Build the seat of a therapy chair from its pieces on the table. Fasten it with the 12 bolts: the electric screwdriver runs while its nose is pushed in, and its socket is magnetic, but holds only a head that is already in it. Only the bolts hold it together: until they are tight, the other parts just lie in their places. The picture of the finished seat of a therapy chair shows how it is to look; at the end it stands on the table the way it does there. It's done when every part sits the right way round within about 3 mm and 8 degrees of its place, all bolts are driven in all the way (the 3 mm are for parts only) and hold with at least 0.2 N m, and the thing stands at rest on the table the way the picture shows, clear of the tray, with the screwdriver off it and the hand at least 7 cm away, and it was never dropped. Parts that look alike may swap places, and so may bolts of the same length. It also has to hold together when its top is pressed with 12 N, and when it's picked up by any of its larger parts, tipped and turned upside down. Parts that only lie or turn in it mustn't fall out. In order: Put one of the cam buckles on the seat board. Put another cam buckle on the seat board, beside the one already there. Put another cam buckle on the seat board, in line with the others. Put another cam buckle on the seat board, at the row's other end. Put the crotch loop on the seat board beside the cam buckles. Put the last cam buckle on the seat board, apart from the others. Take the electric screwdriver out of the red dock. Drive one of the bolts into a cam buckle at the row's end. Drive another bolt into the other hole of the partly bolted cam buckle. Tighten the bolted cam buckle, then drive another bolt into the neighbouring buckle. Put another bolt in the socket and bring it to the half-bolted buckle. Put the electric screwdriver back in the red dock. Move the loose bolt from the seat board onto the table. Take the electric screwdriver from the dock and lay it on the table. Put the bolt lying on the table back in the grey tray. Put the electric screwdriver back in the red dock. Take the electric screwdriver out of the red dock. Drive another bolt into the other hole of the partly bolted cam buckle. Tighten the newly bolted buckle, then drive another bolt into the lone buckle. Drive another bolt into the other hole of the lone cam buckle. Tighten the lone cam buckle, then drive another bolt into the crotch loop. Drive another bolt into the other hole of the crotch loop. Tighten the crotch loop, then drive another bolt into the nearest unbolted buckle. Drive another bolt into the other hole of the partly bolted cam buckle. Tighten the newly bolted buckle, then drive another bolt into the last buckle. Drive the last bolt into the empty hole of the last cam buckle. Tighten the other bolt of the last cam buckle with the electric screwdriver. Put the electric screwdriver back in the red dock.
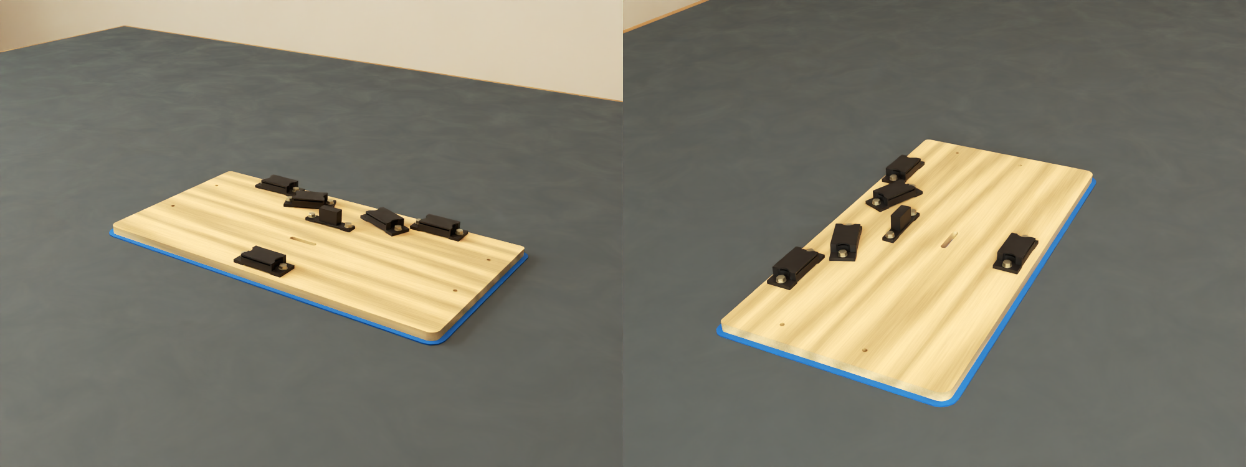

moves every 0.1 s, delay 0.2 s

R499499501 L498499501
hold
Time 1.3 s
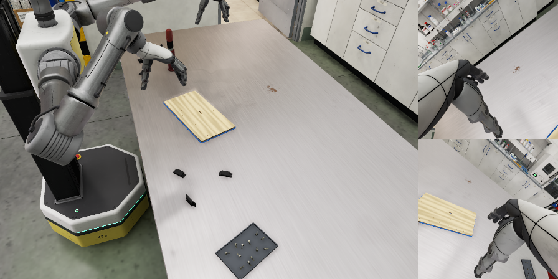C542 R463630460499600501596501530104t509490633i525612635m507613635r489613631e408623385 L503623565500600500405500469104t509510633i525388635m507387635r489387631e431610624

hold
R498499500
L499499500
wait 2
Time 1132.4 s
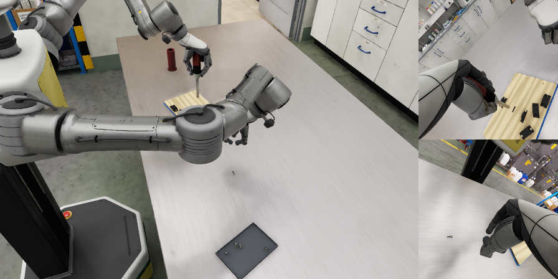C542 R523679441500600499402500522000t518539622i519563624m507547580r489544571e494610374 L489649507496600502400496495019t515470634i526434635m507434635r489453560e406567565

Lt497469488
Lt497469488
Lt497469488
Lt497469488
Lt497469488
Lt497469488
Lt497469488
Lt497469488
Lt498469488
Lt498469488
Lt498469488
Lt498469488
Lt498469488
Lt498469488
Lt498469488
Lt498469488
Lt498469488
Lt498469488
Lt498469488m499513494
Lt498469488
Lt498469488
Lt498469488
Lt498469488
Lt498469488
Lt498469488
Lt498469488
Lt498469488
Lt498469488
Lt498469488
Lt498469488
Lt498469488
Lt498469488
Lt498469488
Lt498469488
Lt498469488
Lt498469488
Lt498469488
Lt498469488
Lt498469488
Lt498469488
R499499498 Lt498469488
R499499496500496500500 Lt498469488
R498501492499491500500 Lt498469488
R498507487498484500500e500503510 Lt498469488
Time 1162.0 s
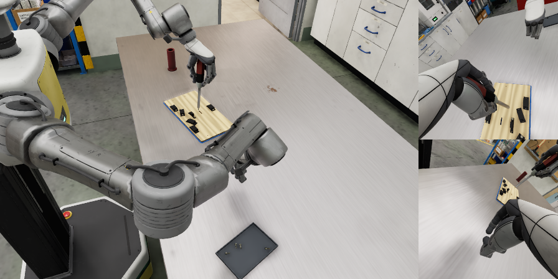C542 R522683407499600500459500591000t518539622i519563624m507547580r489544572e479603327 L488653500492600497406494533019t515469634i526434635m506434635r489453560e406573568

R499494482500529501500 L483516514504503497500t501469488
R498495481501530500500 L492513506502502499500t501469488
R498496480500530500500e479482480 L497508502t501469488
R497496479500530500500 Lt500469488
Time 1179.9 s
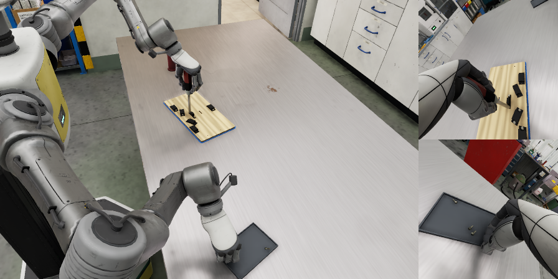C542 R513697352504600503541501409000t519544622i520555623m507548570r489546562e461608305 L480667506497600504408496538019t515469634i526434635m508434635r489453560e401584575

Rt500504499 L499504501t500469488
Rt500504499 L499504501t500469488
Rt500504499 L499505501t500469488
Rt500504499 Lt500469488
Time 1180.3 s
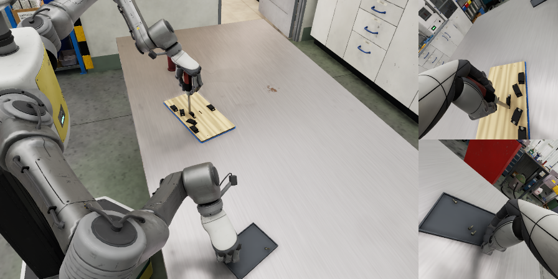C542 R513698352504600503541501409000t519543622i520555623m507548570r489546562e461608305 L480667506497600505408496538019t515469634i526434635m508434635r489453560e401584575

Rt499504499 L499504500t500469488
Rt499504498 L499504500t500469488
Rt499504498 Lt500469488
Rt499504498 Lt500469488
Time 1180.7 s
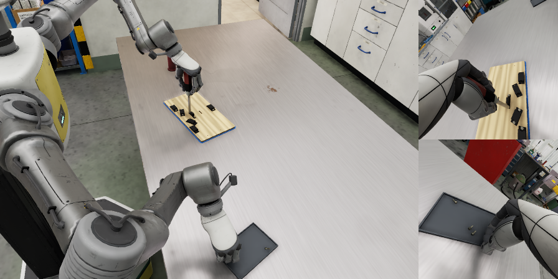C542 R513698352504600503541501409000t519544622i520555623m507548570r489546562e461608305 L480668506497600505408496538019t515469634i526434635m508434635r489453560e402585575

Rt499504499 L498505500t500469488
Rt499504499 Lt500469488
Rt499504499 L499505501t500469488
Rt499504498 Lt500469488
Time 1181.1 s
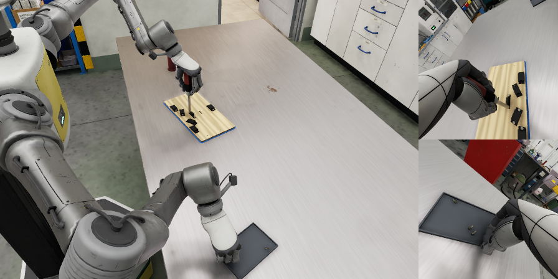C542 R513698352504600503541501409000t518543622i520555623m507548570r489546562e461608305 L480668506497600505408496538019t515469634i526434635m508434634r489453560e402585575

Rt499505498 Lt500469488
Rt499504499 Lt500469488
Rt499504499 Lt500469488
Rt499504499 Lt500469488
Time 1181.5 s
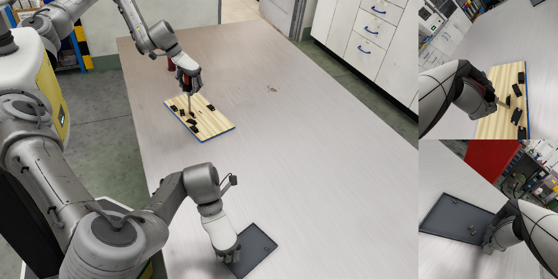C542 R513698352504600503541501409000t519543622i520555623m507548570r489546562e461608305 L480668506497600505408496538019t515470634i526434635m508434634r489453560e402585575

Rt499504498 Lt500469488
Rt499504498 Lt500469488
Rt499504498 Lt500469488
Rt499504499 Lt500469488
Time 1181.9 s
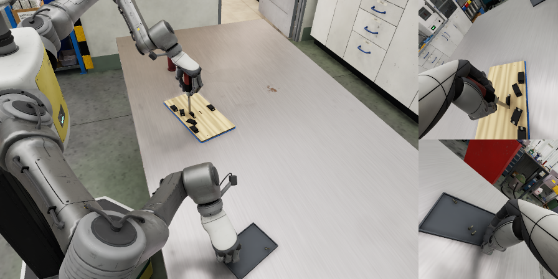C542 R513698352504600503541501409000t519543622i520555623m507548570r489546562e461608305 L480668506497600505408496538019t515469634i526434635m508434634r489453560e402585575

Rt499505499 Lt500469488
Rt499505499 Lt500469488
Rt499504498 Lt500469488
Rt499504498 Lt500469488
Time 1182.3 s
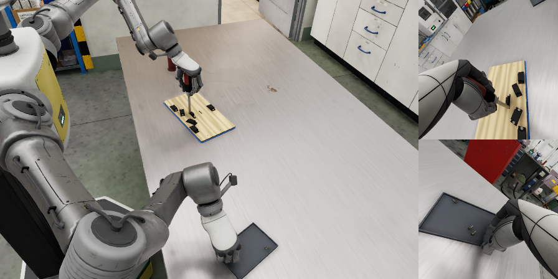C542 R513698352504600503541501409000t519544622i520555623m507548570r489546562e461608305 L480668506497600505408496538019t515469634i526434635m508434634r489453560e402585575

Rt499504498 Lt500469488
Rt499504499 Lt500469488
Rt499504499 Lt500469488
Rt499504498 Lt500469488
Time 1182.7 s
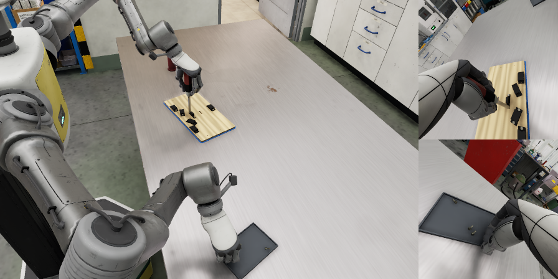C542 R513698352504600503541501409000t519543622i520555623m507548570r489546562e461608305 L480668506497600505408496538019t515469634i526434635m508434634r489453560e402585575

Rt499504498 Lt500469488
Rt499505498 L499502500t500468488
Rt499505499 L499499500t500468488
Rt499505499 L499498500t500468488m499511496
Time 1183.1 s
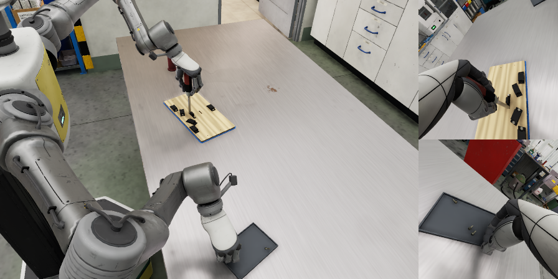C542 R513698352504600503541501409000t518543622i520555623m507548570r489546562e461608305 L480668506497600504407496538019t515470634i526434635m507434634r489453560e402585575

Rt499504498 L499499500t500468488
Rt499504498 L499499500t500468488
Rt499504498 Lt500468488
Rt499504499 Lt500468488
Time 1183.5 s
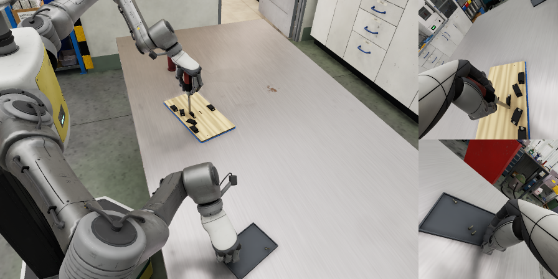C542 R513698352504600503541501409000t519544622i520555623m507548570r489546562e461608305 L480668506497600505408496538019t515470634i526434635m507434635r489453560e402584575

Rt499505498 Lt500468488
Rt499505498 Lt500468488i497515494
Rt499505498 Lt500468488
Rt499504498 Lt500468488
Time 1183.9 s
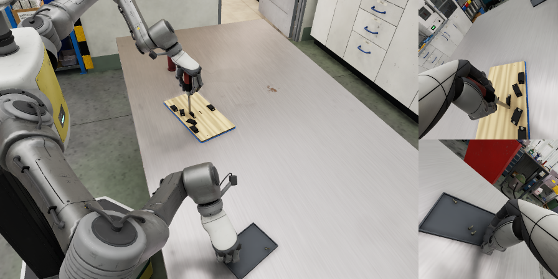C542 R513698352504600503541501409000t519543622i520555623m507548570r489546562e461608305 L480667506497600505408496538019t515470634i526434635m507434635r489453560e402584575

Rt499504498 Lt500468488
Rt498504498 Lt500468488
Rt498505499 Lt500468488
Rt498505499 Lt500468488
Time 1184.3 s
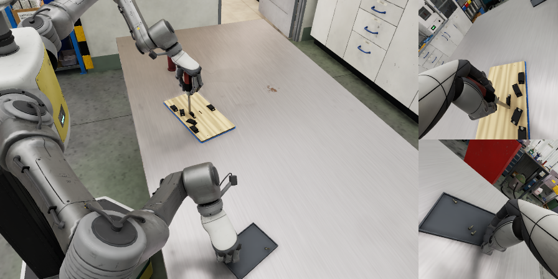C542 R513698352504600503541501409000t518543622i520555623m507548570r489546562e461608305 L480667506497600505408496538019t515470634i526434635m507434635r489453560e402585575

Rt498505498 Lt500468488
Rt498504498 Lt500468488
Rt498504498 Lt500468488
Rt498504498 Lt500468488
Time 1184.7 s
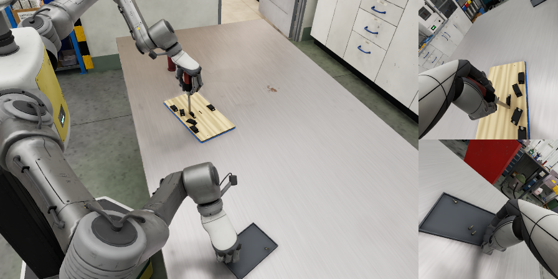C542 R513698352504600503541501409000t519544622i520555623m507548570r489546562e461608305 L480667506497600504408496538019t515470634i526434635m507434635r489453560e401585575

Rt498505498 Lt500468488
Rt498505498 Lt500468488
Rt498505498 Lt500468488
Rt498505498 Lt500468488
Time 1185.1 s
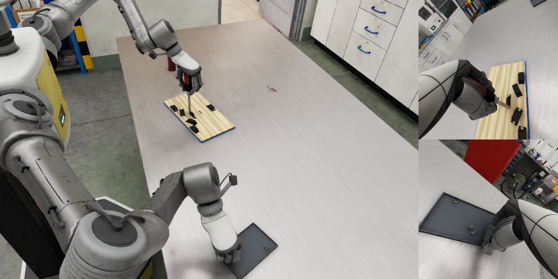C542 R513698352504600503541501409000t519543622i520555623m507548570r489546562e461608305 L480667506497600504408496538019t515470634i526434635m507434635r489453560e401585575

Rt498505498 Lt500468488
Rt498505498 Lt500468488
Rt498505498 L499495500t500468488e501494498
Rt498505498 L500484501t500468488
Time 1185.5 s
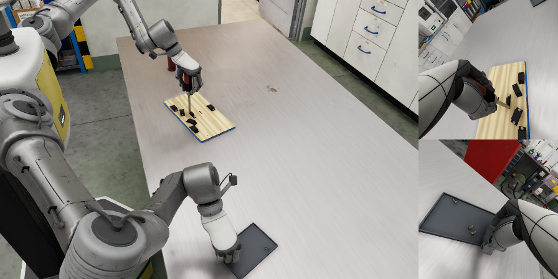C542 R513698352504600503541501409000t519543622i520555623m507548570r489546562e461608305 L480667506497600504408496538019t515470634i526434635m507434635r489453560e402585575

Rt498505498 L500477502t500468488m499512495
Rt498505498 L501484503t500468488
Rt498505498 L502494503t500468488
Rt498505499 L501498502t500468488
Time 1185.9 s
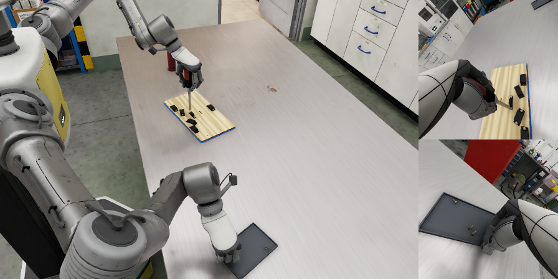C542 R513698352504600503541501409000t519543622i520555623m507548570r489546562e461608305 L480662507497600504408496538019t515469634i526434635m507434635r489453560e400579574

Rt498504499 Lt500468488
Rt498504498 Lt500468488
Rt498504498 Lt500468488
Rt498504498 Lt500468488
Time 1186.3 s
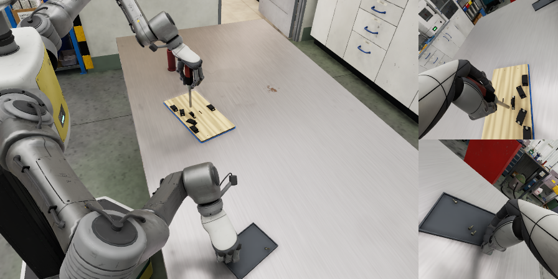C542 R513698352504600503541501409000t519544622i520555623m507548570r489546562e461608305 L481661508497600504408496538019t515469634i526434635m506434635r489453560e400579574

Rt498505499 Lt500468488
Rt498505499 Lt500468488
Rt498505498 Lt500468488
Rt498504498 Lt500468488
Rt498504498 Lt500468488
Rt498504498 Lt500468488
Rt498504499 Lt499468488
Rt498505499 Lt499468488
Rt498505499 Lt499468488
Rt498504498 Lt499468488
Rt498504498 Lt499468488
Rt498504498 Lt499468488
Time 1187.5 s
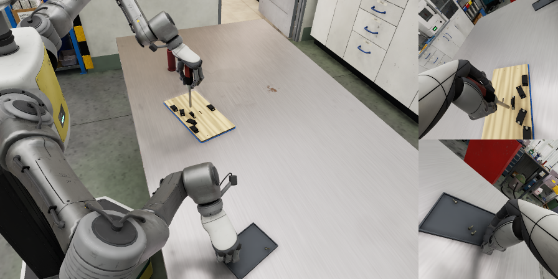C542 R513698352504600503541501409000t519543622i520555623m507548570r489546562e461608305 L481661508497600504408496538019t515469634i526434635m506434635r489453560e400579574

Rt498504499 Lt499468488
Rt498504499 Lt499468488
Rt498504498 Lt499468488
Rt498504498 Lt499469488
Rt498504498 Lt499469488
Rt498505499 Lt499468488
Rt498505499 Lt499468488
Rt498505499 L500499498t499468488
Rt498504498 L502500493t499468488
Rt498504498 L505501487t499469488
Rt498504498 L508502481t499469488
Rt498504498 L508504480t499468488
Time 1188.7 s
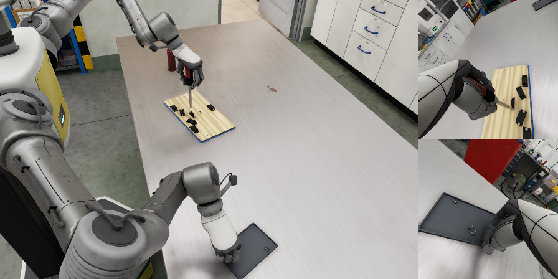C542 R513698352504600503541501409000t519544622i520555623m507548570r489546562e461608305 L482662506497600504408496538019t515469634i526434635m506434635r489453560e403580573

Rt498504499 L505507486t499468488
Rt498505499 L501507494t499468488
Rt498505498 L499505498t499469488
Rt498504498 L499504500t499469488
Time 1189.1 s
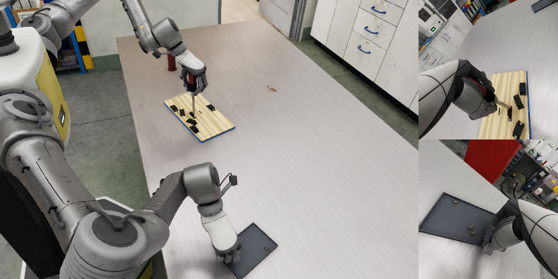C542 R513698352504600503541501409000t518543622i520555623m507548570r489546562e461608305 L485664499497600504408495538019t515469634i526434635m506434635r489453560e409583570

Rt498504498 L499503500t498469488
Rt498504499 L499503500t498468488
Rt498505499 L499503500t498469488e503500498
Rt498505498 L499504500t498468488
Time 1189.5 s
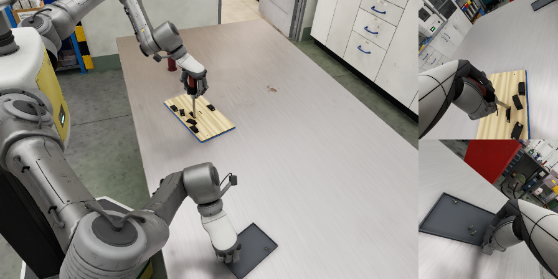C542 R513698352504600503541501409000t518543622i520555623m507548570r489546562e461608305 L485667498497600504408496538019t515470634i526434634m506434635r489453560e410585570

Rt498504498 L499505500t498468488
Rt498504498 L499505500t498469488
Rt498504499 Lt498469488
Rt498505499 L498504500t498468488m500511495
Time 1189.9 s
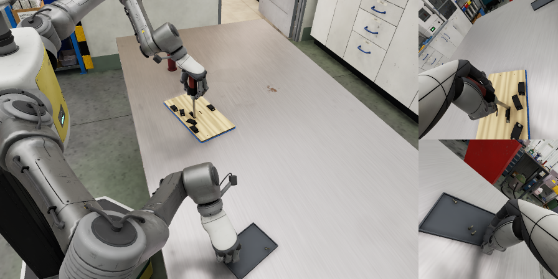C542 R513698352504600503541501409000t518543622i520555623m507548570r489546562e461608305 L485667498497600505408496538019t515470634i526434634m506435635r489453560e410584570

Rt498505499 L498505501t498468488
Rt498504498 Lt498468488
Rt498504498 L499505501t498468488
Rt498504498 L499505500t498468488
